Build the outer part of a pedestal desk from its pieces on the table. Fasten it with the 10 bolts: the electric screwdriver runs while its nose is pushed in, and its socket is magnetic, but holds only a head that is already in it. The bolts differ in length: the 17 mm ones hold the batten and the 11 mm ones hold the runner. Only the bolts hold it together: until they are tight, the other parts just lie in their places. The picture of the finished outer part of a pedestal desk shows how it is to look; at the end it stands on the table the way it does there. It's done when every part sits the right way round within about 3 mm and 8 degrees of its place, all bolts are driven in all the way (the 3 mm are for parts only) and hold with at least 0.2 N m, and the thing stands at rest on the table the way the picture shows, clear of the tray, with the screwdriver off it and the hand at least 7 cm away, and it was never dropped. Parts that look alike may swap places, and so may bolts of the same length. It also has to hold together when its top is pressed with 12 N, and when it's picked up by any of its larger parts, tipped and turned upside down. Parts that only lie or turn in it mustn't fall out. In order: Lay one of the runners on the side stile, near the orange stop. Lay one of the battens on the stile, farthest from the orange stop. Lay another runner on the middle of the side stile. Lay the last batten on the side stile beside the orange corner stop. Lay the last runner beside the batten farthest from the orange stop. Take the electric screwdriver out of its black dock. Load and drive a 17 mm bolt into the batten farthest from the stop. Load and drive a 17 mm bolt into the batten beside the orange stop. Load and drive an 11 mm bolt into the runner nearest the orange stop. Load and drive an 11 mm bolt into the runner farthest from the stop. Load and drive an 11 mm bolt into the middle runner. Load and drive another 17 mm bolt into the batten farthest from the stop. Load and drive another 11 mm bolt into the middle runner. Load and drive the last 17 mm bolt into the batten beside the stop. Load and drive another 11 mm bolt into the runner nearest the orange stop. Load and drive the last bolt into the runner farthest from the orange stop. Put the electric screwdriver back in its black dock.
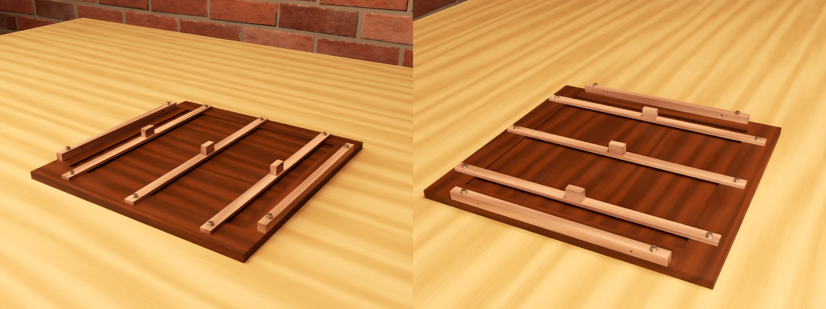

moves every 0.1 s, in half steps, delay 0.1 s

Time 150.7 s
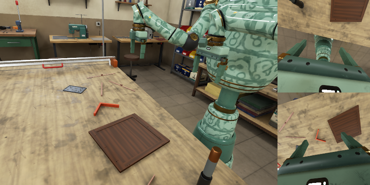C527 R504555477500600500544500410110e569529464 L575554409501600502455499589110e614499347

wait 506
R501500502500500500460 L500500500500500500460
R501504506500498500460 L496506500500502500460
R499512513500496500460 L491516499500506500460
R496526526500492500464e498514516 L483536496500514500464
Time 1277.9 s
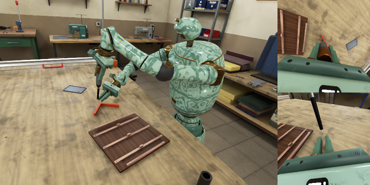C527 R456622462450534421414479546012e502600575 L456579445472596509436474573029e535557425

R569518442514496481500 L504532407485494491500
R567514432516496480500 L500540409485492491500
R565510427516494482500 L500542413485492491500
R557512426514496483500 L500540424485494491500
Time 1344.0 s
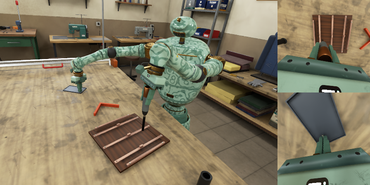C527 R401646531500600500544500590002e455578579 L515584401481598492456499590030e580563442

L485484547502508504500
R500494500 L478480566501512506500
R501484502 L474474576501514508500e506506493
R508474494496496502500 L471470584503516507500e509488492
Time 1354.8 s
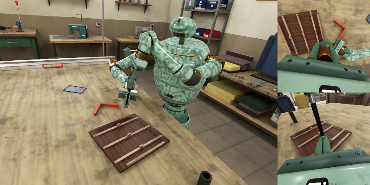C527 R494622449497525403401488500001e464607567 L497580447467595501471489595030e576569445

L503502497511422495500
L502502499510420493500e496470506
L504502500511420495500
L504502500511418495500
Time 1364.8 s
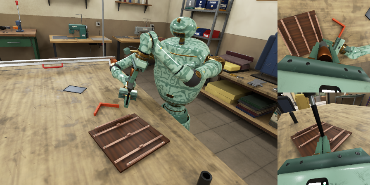C527 R494622449497525403401488500001e464607567 L497580447467594504484490598030e576570445

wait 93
R500500500500500500514
R500500500500500500511
R503498501
hold
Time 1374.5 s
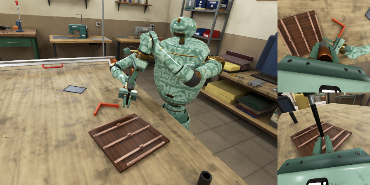C527 R494622449497525403401488500012e464607567 L497580447467594504484490598030e576570445

R502498504 L503494501
R501498513 L503488501
R504496524 L504478498
R504494535 L504470500
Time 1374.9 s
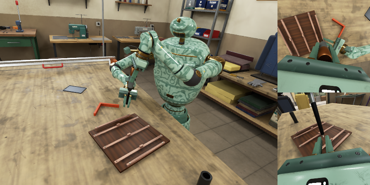C527 R495622451497525403401488500012e464607568 L498579447467594504484490598030e576569445

R503494538 L504468500
R502496530 L504476500
R502496519 L503484501
R501498508 L503492501
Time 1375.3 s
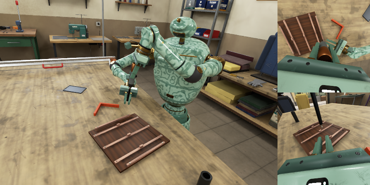C527 R495621457497525403401488500012e463605575 L498573446467594504484490598030e576565445

hold
hold
hold
hold
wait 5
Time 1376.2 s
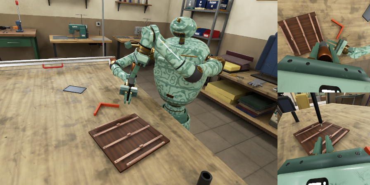C527 R495621458497525403401488500012e463605576 L498573446467594504484490598030e576564445

hold
hold
hold
hold
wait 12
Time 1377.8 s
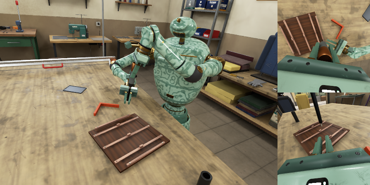C527 R495621458497525403401488500012e463605576 L498573446467594504484490598030e576564445

hold
hold
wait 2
B501505495
B504516484
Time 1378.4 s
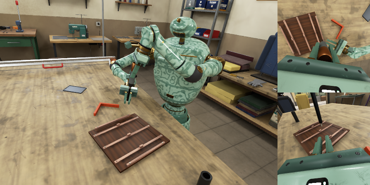C527 R495621458497525403401488500012e463605576 L498573446467594504484490598030e576564445

B507527472
B511537462
B514546453
B515553445
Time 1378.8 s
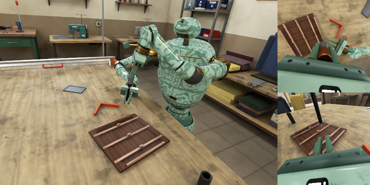C527 R494621457487525404401488510012e472605577 L497573446467594507493490599030e574564438

B517558440
B519561437
B519562436
B517559440
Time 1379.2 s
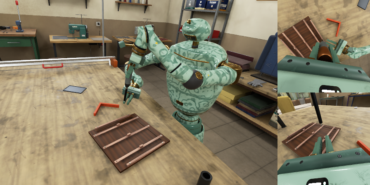C527 R493621456470525408405488528012e492605578 L493573444469594513512490599030e568564423

B516554445
B514547452
B511538461
B507527472
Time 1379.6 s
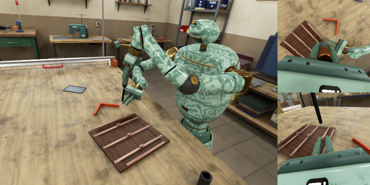C527 R492621455456525414410488543012e512605576 L490573443472594518528490596030e560564410

B504516483
hold
hold
hold
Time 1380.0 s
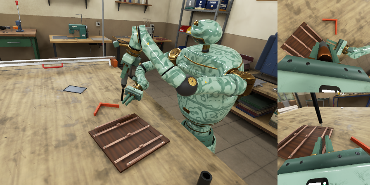C527 R491621455452525416412488546012e518605574 L489573443473594519532490594030e557564406

hold
hold
hold
hold
hold
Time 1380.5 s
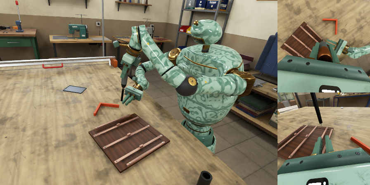C527 R491621455452525416412488546012e518605574 L489573443473594519532490594030e557564406

hold
hold
hold
hold
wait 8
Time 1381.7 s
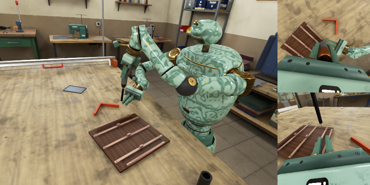C527 R491621455452525416412488546012e518605574 L489573443473594519532490594030e557564406

hold
hold
hold
hold
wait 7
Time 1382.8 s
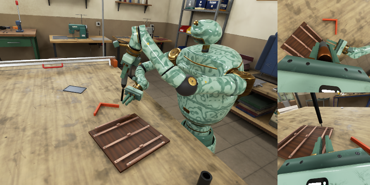C527 R491621455452525416412488546012e518605574 L489573443473594519532490594030e557564406

hold
hold
hold
hold
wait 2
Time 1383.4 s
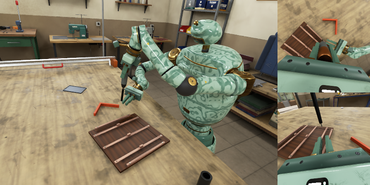C527 R491621455452525416412488546012e518605574 L489573443473594519532490594030e557564406

hold
hold
R501500493502500499500 L502498495500496500500
R503502481503500497488 L502502484500492500500
R504508459508498494500 L500510463497484499500
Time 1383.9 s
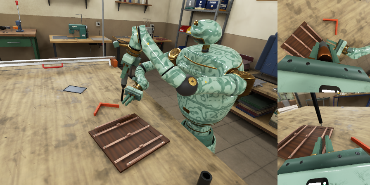C527 R491621454452526416412488546012e517605573 L489573443472594518530490595030e557564406

R504514438512496493500 L497516442497476497500
R502516419515496489500 L496520424498468496500
R504516407518496486500 L497522410498460496500
R504514403520496485500 L499524405497458497500e517512464
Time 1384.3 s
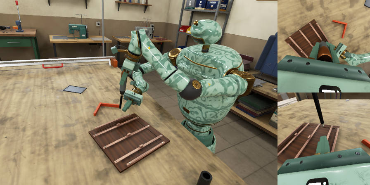C527 R492625439457537418410490543000e511606560 L488578429471595511509491599030e559565400

R504512403520496485500 L501524404496458495500
R505512404520496485500 L501524404496458495500
R506512406520496485500 L500522402498458494500
R507512408520496485500 L500522402498458494500
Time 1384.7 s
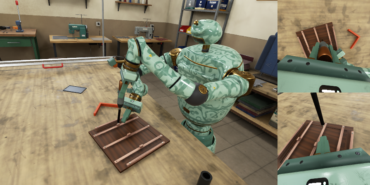C527 R492628417464553423408494539000e506601535 L487584407473596499477494597030e563567392

R507514410520496485500 L500520407498458496500
R508518416518496486500 L500522409498458496500
R509524429515498489500 L501524410498458496500
R505532450511498491500 L501524421498462496500
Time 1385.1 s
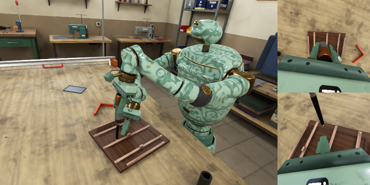C527 R494632398473567431407499535000e508593511 L487590386479597491447496585030e565566389

R503536471507498495500 L501524436498468496500
R502530488 L499526452498476496500
R501520497 L500526465499484498500
R503510501 L500522480500492500500
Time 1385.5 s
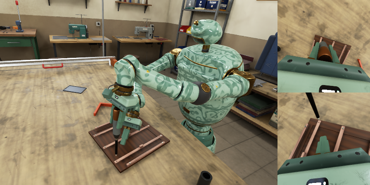C527 R494639392476571434406500534000e513593501 L487596373485598487429498571030e564565390

R503504501 L501516493
L503506501
hold
L501496502
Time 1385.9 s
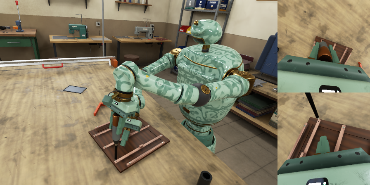C527 R494640392476571433406500535000e514594501 L487600371485598487428498569030e564566390

hold
hold
hold
hold
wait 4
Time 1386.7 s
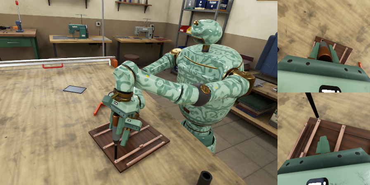C527 R494640392476571433406500535000e514594501 L487600371485598487428498569030e564566390

hold
hold
hold
hold
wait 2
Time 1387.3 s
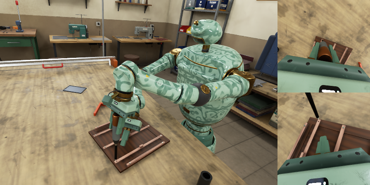C527 R494640392476571433406500535000e514594501 L487600371485598487428498569030e564566390

hold
hold
hold
hold
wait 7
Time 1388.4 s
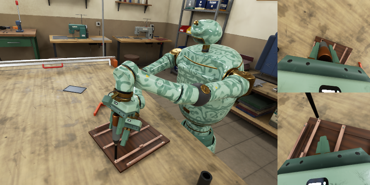C527 R494640392476571433406500535000e514594501 L487600371485598487428498569030e564566390

hold
hold
hold
hold
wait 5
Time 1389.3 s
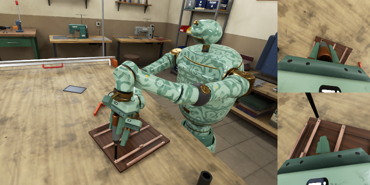C527 R494640392476571433406500535000e514594501 L487600371485598487428498569030e564566390

hold
hold
hold
L503498503
L507500506
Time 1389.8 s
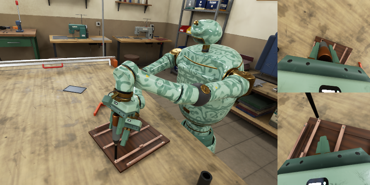C527 R494640392476570433406500535000e514594501 L487600371485598487428498569030e564566390

L507502506
L507502506
L506502504
L503500501
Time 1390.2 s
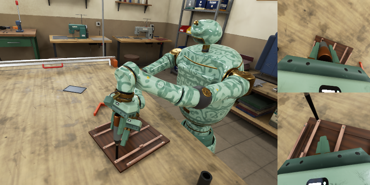C527 R494640392476571433406500535000e514594501 L488601372485598487428498569030e565568388

L502500499
L503500501
L503502501
L501502502
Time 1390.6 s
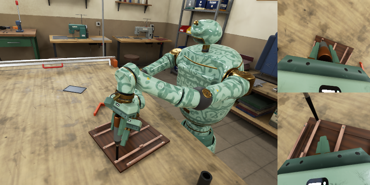C527 R494640392476571433406500535000e514594501 L488602372485598487428498569030e566569388

L501496502
hold
hold
hold
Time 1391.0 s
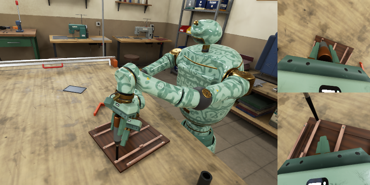C527 R494640392476571433406500535000e514594501 L488602372485598487428498569030e566569388

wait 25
L500498500
hold
L498498501
L498498501
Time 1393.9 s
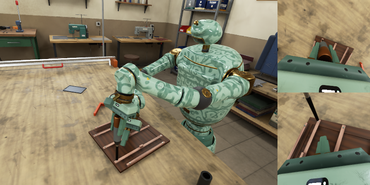C527 R494640392476571433406500535000e514594501 L488602371485598487428498569030e566569388

L498498501
L497500499
hold
L501498502
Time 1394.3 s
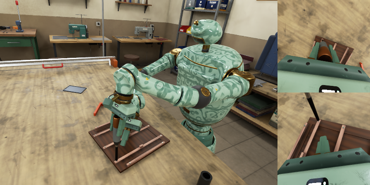C527 R494640392476570433406500535000e514594501 L487603371485598487428498569030e565568390

L503498503
L505500502
hold
L503498501
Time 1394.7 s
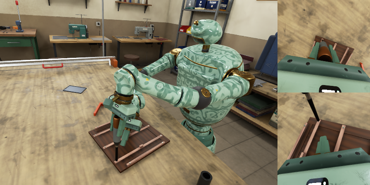C527 R494640392476570433406500535000e514594501 L488603372485598487428498569030e565569389

L503498501
hold
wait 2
Le495514509
hold
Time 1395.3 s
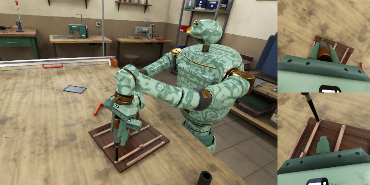C527 R494640392476570433406500535000e514594501 L488603371485598487428498569030e566570388

hold
hold
hold
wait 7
L501496502498500501500
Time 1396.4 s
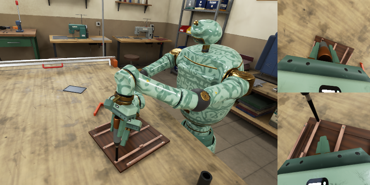C527 R494640392476570433406500535000e513594501 L488603371485598487428498569030e565572389

hold
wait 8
L500498500
L497498497
L497500499
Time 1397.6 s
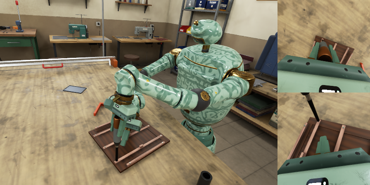C527 R494640392476570433406500535000e513594501 L488603372485598487428498569030e565572389

L501500502
L505500502
L507500501
L508500503
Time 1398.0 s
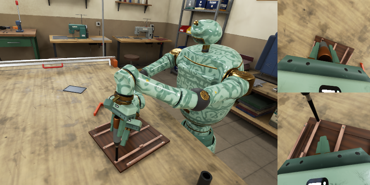C527 R494640392476570433406500535000e513594501 L488603372485598486428498569030e565572389

hold
L504500505
L501502506
L497500503
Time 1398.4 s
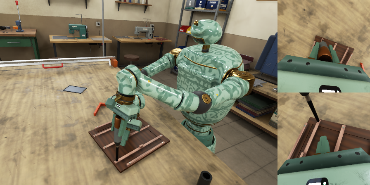C527 R494640392476570433406500535000e513594501 L489603372483598486428498569030e566574388

L497500499
L500500496
L500500496
L499500494
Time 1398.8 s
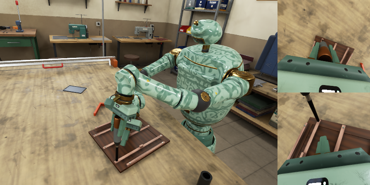C527 R494640392476570433406500535000e513594501 L488603372484598486428498569030e565572389

L499500494
L502500495
L506500499
L507500501
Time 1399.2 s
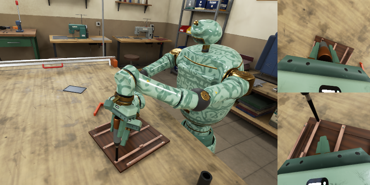C527 R494640392476570433406500535000e513594501 L488603371485598488428497569030e565572389

L502500504
L497500503
L495500504
L495500504
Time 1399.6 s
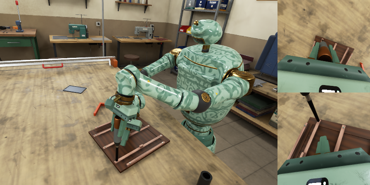C527 R494640392476570433406500535000e513594501 L488603372484598486428498569030e565572389

L495500504
hold
L502498499
L506498498
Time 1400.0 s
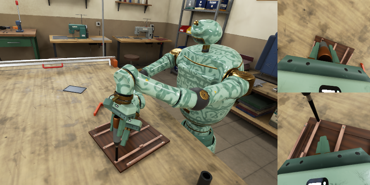C527 R494640392476570433406500535000e513594501 L487604372486598486428500569030e564571390

hold
hold
hold
hold
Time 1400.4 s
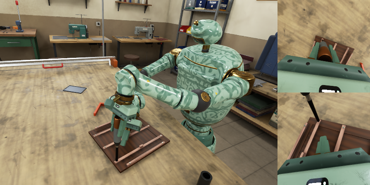C527 R494640392476570433406500535000e513594501 L488603372484598486428498569030e565572389

Le488524527
L500500500
L503500501
hold
